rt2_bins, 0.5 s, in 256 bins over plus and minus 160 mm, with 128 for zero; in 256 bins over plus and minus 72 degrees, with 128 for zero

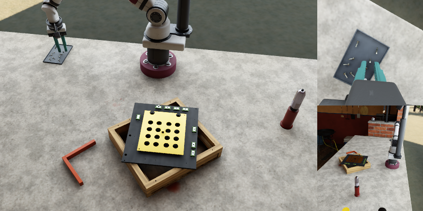R -30 -478 27, -9 -3 -100, -36 93 0, 19. Camera 1135 170 966, -67 -10 -73, -15 99 0

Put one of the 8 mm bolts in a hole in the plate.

0 127 127 122 128 128 127 217
